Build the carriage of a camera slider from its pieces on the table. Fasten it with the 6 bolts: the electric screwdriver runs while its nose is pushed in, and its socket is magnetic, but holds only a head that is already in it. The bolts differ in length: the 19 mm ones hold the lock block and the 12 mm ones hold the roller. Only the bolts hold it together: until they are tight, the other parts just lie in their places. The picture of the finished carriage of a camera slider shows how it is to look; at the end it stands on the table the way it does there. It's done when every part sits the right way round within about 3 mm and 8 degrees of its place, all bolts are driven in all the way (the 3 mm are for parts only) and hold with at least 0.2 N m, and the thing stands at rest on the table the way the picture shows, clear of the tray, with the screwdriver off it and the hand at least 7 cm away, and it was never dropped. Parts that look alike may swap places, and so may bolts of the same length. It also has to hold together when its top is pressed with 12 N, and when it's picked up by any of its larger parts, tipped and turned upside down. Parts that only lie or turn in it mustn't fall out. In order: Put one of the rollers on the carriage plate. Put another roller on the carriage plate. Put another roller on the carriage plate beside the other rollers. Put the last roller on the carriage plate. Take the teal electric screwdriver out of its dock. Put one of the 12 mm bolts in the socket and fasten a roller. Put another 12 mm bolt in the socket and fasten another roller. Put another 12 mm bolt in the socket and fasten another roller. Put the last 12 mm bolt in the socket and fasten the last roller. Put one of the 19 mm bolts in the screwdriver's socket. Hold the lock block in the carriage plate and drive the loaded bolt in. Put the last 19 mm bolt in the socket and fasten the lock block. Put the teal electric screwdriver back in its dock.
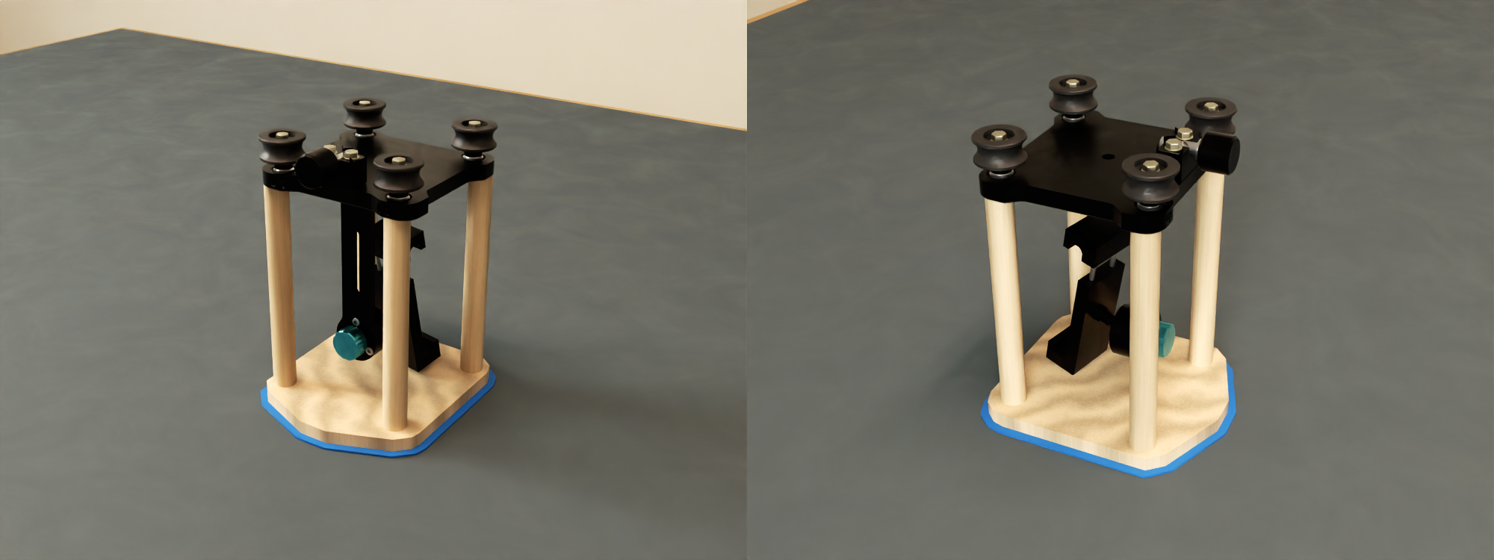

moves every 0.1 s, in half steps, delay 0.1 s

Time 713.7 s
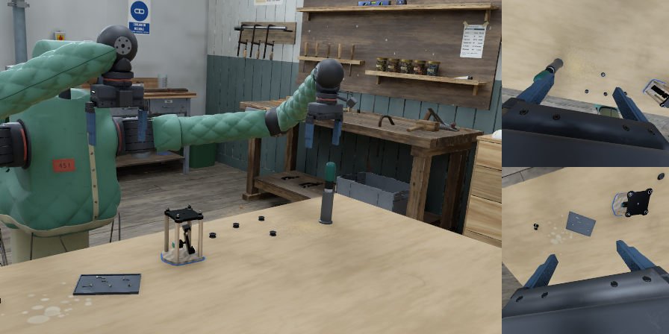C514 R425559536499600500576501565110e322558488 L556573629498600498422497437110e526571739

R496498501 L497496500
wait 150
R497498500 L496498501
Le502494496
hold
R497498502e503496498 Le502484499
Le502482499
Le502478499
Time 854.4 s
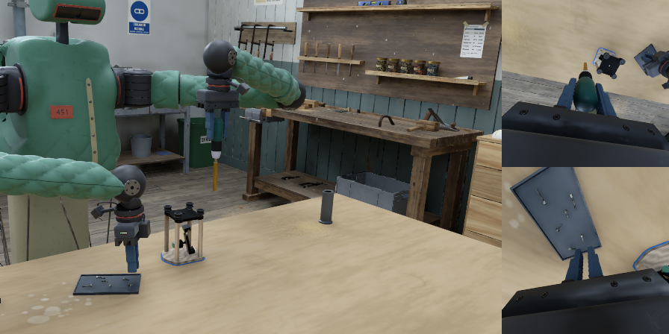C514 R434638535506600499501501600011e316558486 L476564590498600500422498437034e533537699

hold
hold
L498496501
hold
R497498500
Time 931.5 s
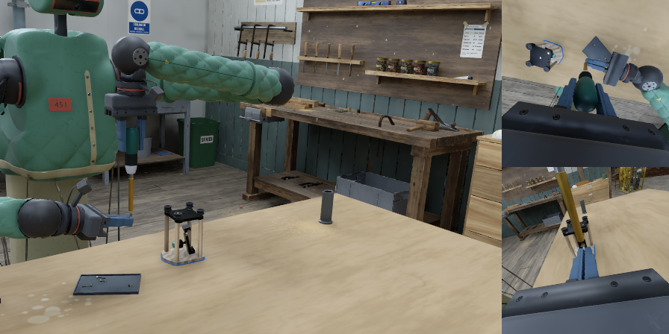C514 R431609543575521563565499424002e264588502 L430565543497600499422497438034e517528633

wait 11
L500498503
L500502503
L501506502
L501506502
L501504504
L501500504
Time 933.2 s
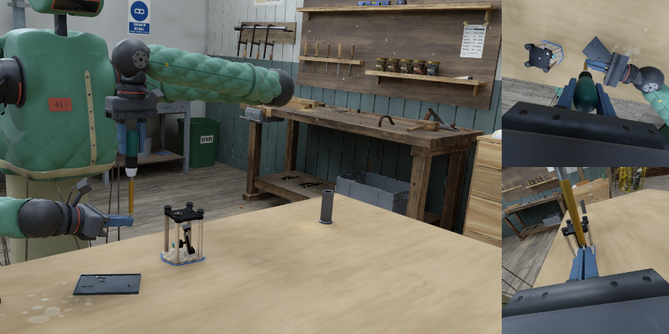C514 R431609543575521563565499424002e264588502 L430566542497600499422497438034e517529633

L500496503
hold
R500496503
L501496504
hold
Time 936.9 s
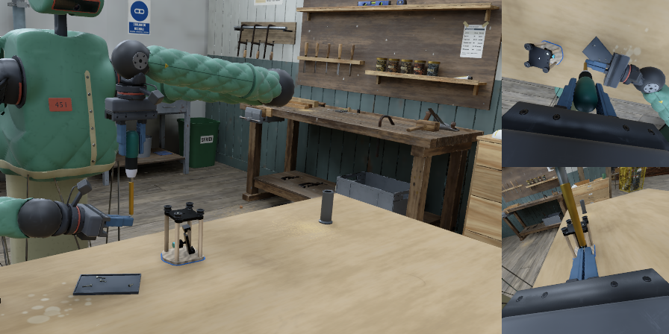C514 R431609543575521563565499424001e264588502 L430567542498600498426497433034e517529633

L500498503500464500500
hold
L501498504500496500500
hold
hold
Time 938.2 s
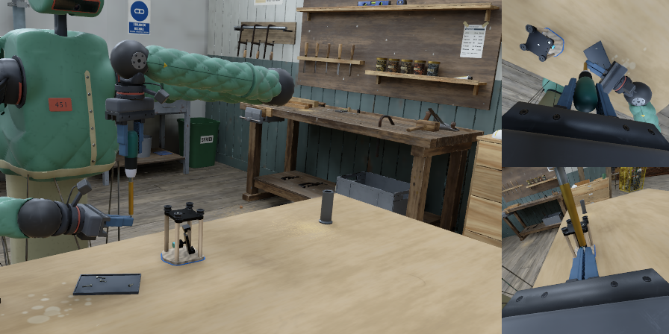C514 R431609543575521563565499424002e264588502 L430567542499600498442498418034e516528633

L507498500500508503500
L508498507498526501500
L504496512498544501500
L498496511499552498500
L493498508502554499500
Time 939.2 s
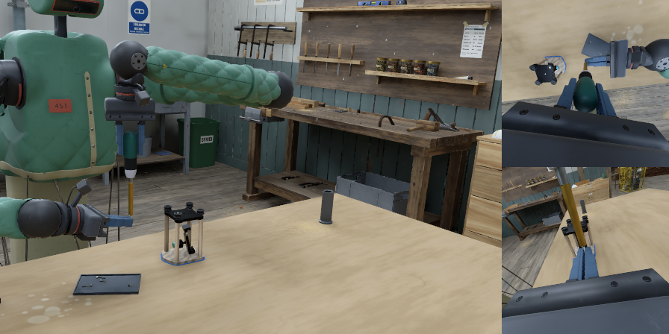C514 R431609543575521563565499424002e264589502 L430567542498600500403498475034e516531632

L503496508498526501500
L499496508500492500500
L498496507502464499500
L498496504502448499500
L498496501500442500500e498496497
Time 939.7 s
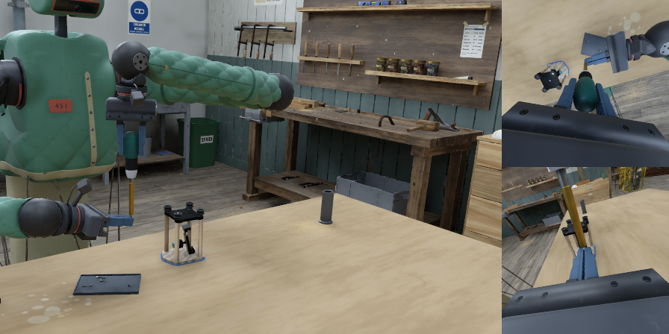C514 R431609543575521563565499424001e264588502 L430567543497600500401497484034e517532633

Re507504502 L498496501500440500500
L500496503501440502500
L500494503500440500500
L499500506500442500500
L501494504500440503500
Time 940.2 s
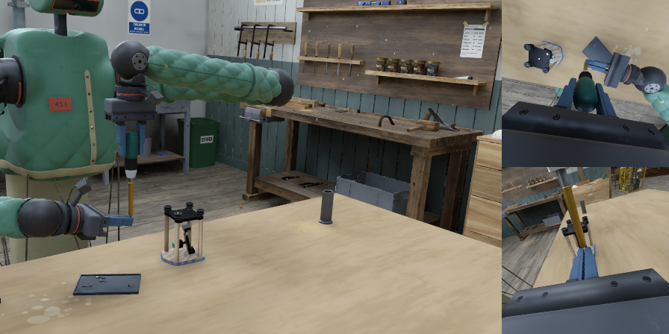C514 R431608543575521563565499424001e264588502 L430567542498600499422498438034e517529633

L501494504500442503500
L500496503500448500500
L500496503500462500500
L500496503501482502500
hold
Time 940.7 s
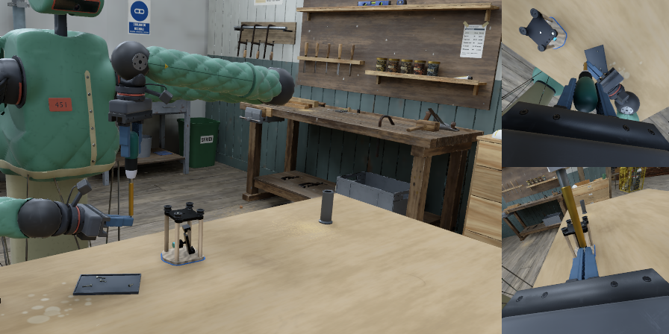C514 R431609543575521563565499424002e264588502 L430567542499600498465498406034e517528633

hold
hold
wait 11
R500498503500500500514
R500498503500500500511
hold
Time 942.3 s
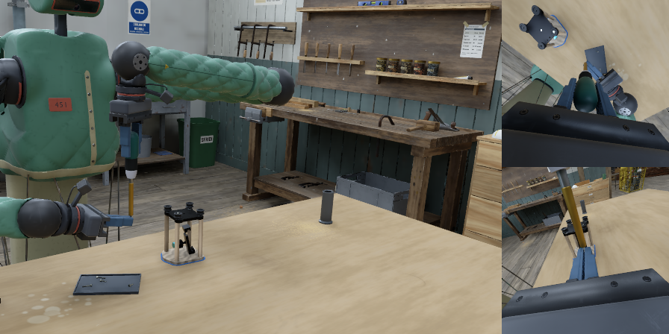C514 R431609543575521563565499424001e263588502 L430568542499600498466498406034e517528633

hold
hold
R498496501
R496494498
R492494496
R488494494
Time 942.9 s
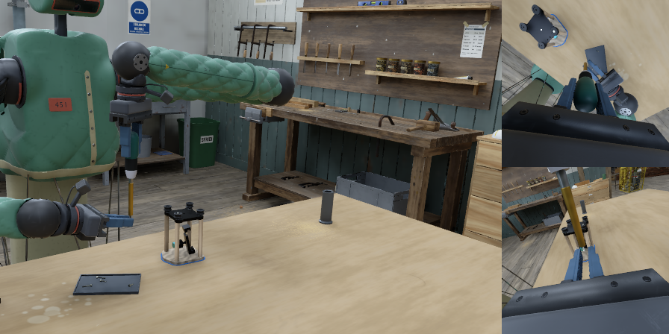C514 R430608542575521563565499424012e263588502 L430568542498600499467498406034e517528633

R485496489494498499500 L500494503499498498500
R483498487486498498497 L500492503
R487504489471494494507 L500488503
R490510493458490491500 L501486504500502500500
R494514495446484490500 L505486514500506500500
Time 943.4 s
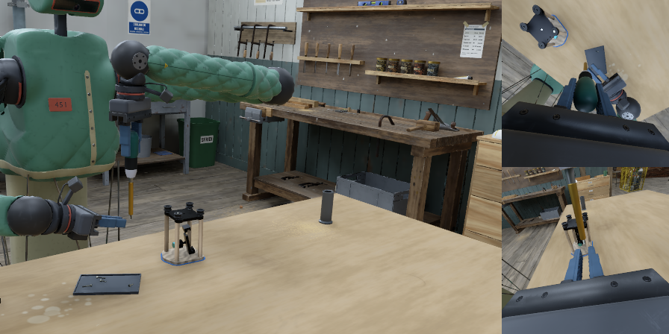C514 R427609539574526562566488426008e260585502 L430567542499600498467498405034e517527633

R494516495435478489500 L512488526498510501500
R495520496432472488500e526472481 L524492549498520501500
R496522498433470490500 L534494570500530500500
R496522498434466491500 L541496586500536500500
R495522496436462495500 L545498596500540500500
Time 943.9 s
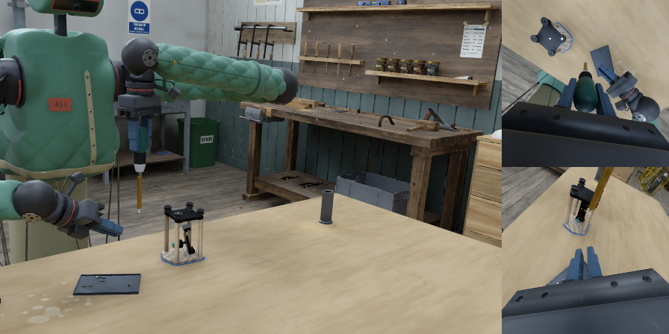C514 R425614537566552554575446462009e263577498 L435565551498600498453497412034e521528643

R495520496439458495500 L544498594500540500500
R496522498440456497500 L541498589501538502500e526512590
R495522496443452500500 L531502569503530500500
R496520495444448501500e553480481 L522506551502522499500
R495522494445446503500 L510508527500512500500
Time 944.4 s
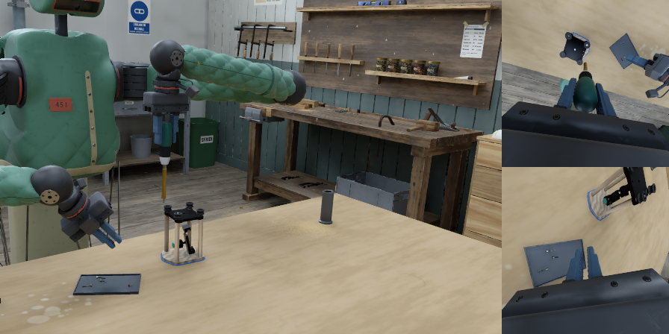C514 R424621535549577540574439527009e271573494 L446566575497600498426497433034e530531667

R495520496449446505500 L504506512500506500500
R495522496453442507500 L501504504500502500500
R496520495456440510500 L498500501
R495522496458438514500
R495522496462438516500e569478486
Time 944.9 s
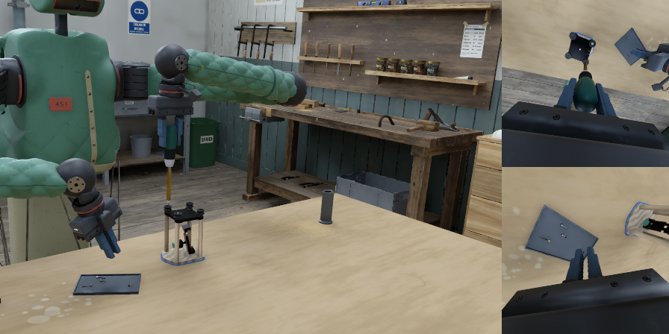C514 R423628533529594521544468584009e285568490 L447568578497600499422497437034e530532671

R495520496466442518500
R496518498472450516500 L500496503
R496518498481462514500
R494520499488474511500
R497516500492486506500 L497496502
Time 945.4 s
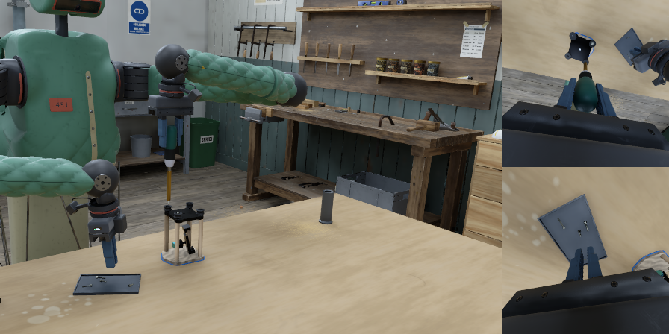C514 R422634532509600502500498600009e298563487 L447568578497600499422497437034e530533671

R498512501
R500506503
R500504503
R498500501
R498498501
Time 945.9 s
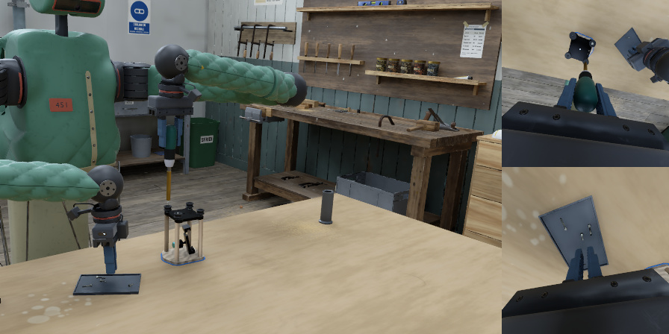C514 R422638532506600499493501600009e301564487 L447568578497600499422497437034e530533671

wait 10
L498496501
L497500500
L497504500
L497504500
L497500502
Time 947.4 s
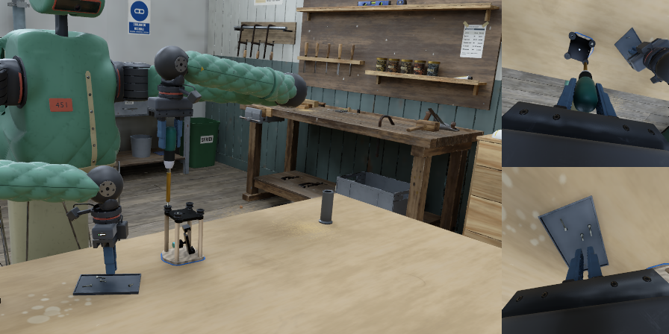C514 R422638532506600500494501600009e301564487 L447570578497600499422497437034e530533671

L497498502
L498500501
L498500501
L498500501
L498500501
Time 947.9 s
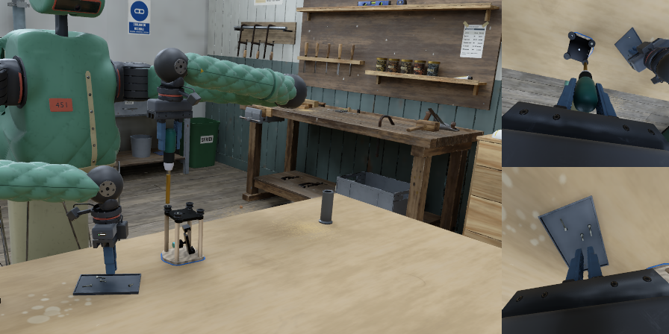C514 R422638532506600500494501600009e301564487 L447571578497600499422497437034e530534671

L497502502
hold
L500500503
L500500503
L500496503
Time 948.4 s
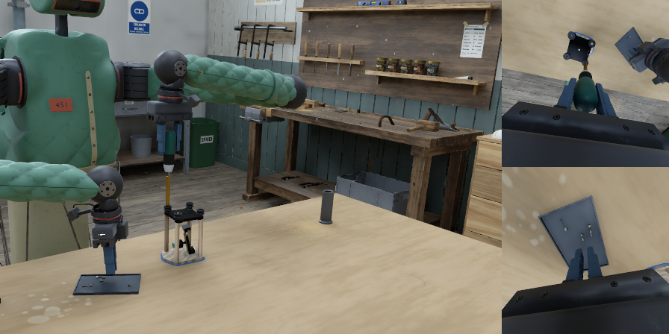C514 R422638532506600500494501600009e301564487 L447572578497600499422497437034e530535671

L498496501
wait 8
L498498501
hold
L498496501
hold
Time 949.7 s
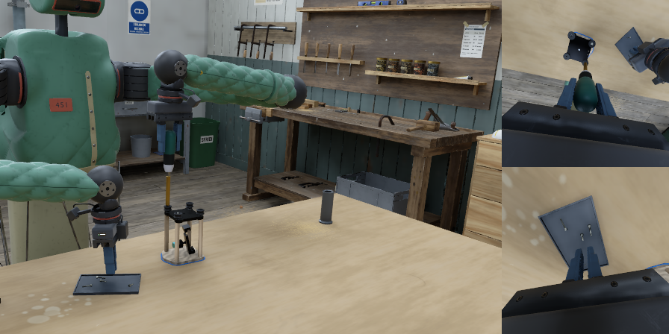C514 R422638532506600500494501600009e301564487 L447572578497600499422497437034e530535671

hold
hold
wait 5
L498498504
L498500504
L498496501
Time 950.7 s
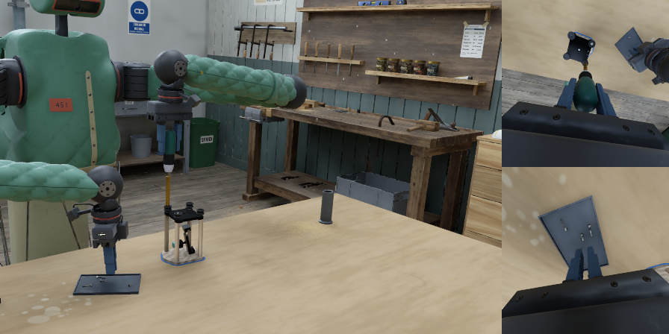C514 R422638532506600500494501600009e301564487 L447572578497600498422497437034e530535671

hold
hold
hold
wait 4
L500496503500498500500
L501496504500484500500
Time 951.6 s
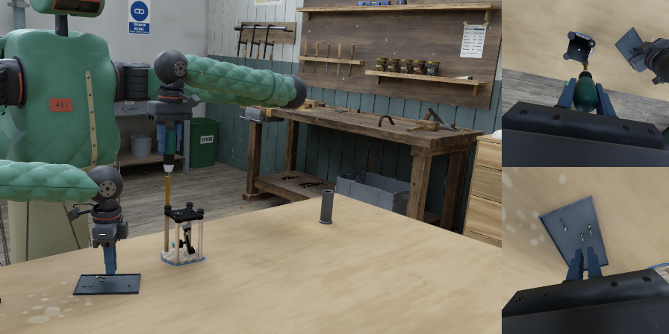C514 R422638532506600500494501600009e301564487 L447572578497600499422497437034e530535671

L502498506500470500500
L499498506500464500500
L495496506500464500500
L494496502502464499500
L493496498502464499500
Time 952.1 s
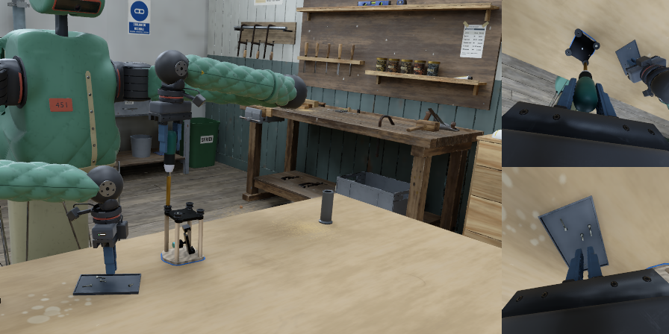C514 R422638532506600500494501600009e301564487 L447572578498600497440496420034e531535672

L498496497500464500500
L503496498500466500500
L505496504500478503500
L503496508498492501500
L499498508
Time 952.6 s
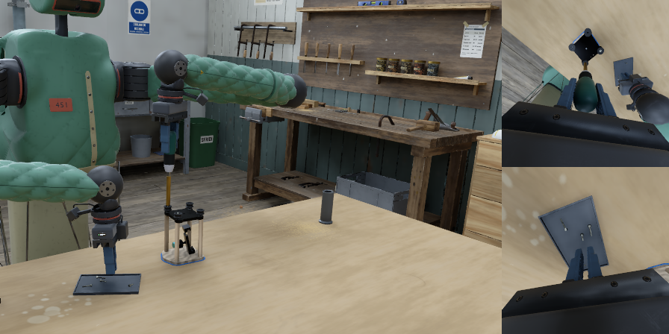C514 R421638532506600500494501600009e301564487 L448572578498600498467497406034e531534672

L495498506
L494498502
L495498496
L498498497
L500498497500502500500
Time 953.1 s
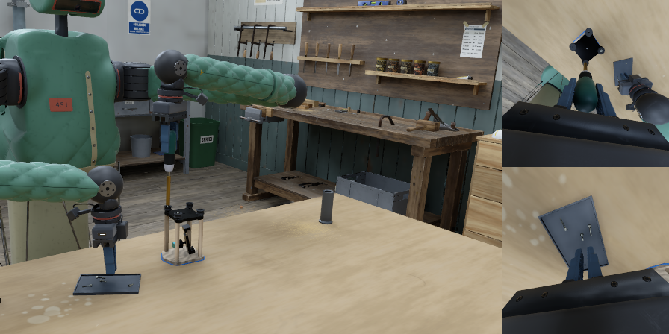C514 R422638532506600500494501600009e301564487 L447572578498600497467497406034e531534672

L503498500500516500500
L502498503499530498500
L501498504499536498500e501504502
L499498506500538500500
L498498504500536500500
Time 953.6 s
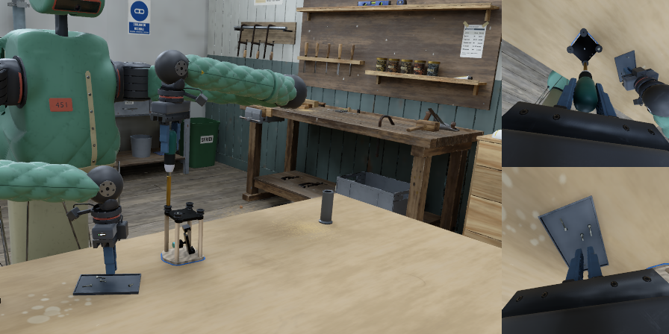C514 R422638532506600500494501600009e301564488 L448572578498600497450497413034e531534672

L496498501502536499500
L497498500502538499500
L498498501500534500500
L500498503498520501500
hold
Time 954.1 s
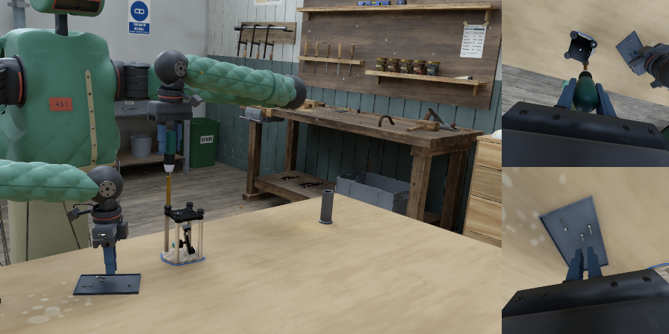C514 R422638532506600500494501600009e301564488 L447572578497600499424497435034e530535671

L498498501
hold
hold
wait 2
L497496500500490500500
L496496498500474500500
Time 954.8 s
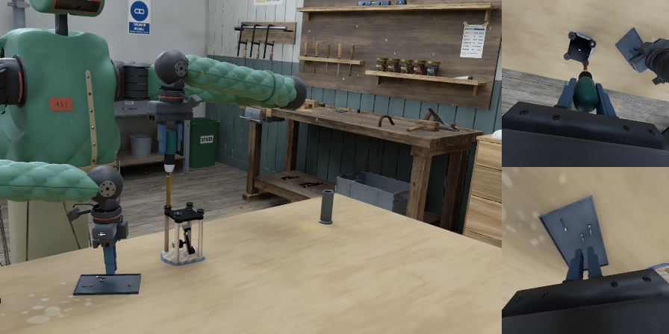C514 R422638532506600500494501600009e301564488 L447572578497600498422497437034e530535671

L499496498500464500500
L501496502499464498500e500496503
Re506506501 L502496506497464500500
L500496510497462500500e500498507
L496498508500464500500
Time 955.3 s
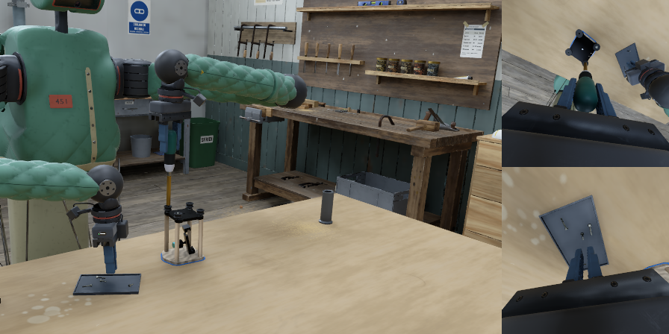C514 R422637532506600499494501600009e301563488 L448572578498600498444497417034e531534672

L492494503502464499500
L493500500502474499500
L495496496
L500498497
L504498499
